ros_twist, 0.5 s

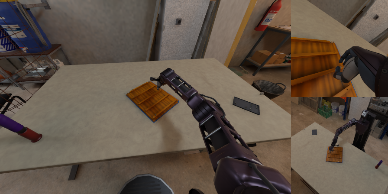R 681 -147 70, 3 15 -99, 98 -18 0, 6, tips 14 26 90, 15 52 92, 5 36 62, -8 34 55, -18 33 50. Base. Head -5 45. Camera 132 -9 544, 70 -6 -71, -9 -100 0

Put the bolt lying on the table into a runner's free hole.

twist: {linear: {x: -0.039, y: -0.071, z: -0.013}, angular: {x: -0.10, y: 0.04, z: -0.64}}
gripper: {position: 0.005}
thumb: {thumb_x: 0.000, thumb_y: 0.000, thumb_z: 0.000}
index: {index_x: 0.000, index_y: 0.000, index_z: 0.000}
middle: {middle_x: 0.000, middle_y: 0.000, middle_z: 0.000}
ring: {ring_x: 0.000, ring_y: 0.000, ring_z: 0.000}
little: {little_x: 0.000, little_y: 0.000, little_z: 0.000}
cmd_vel: {linear: {x: 0.000, y: 0.000}, angular: {z: 0.000}}
head: {pan: 0.00, tilt: 0.00}
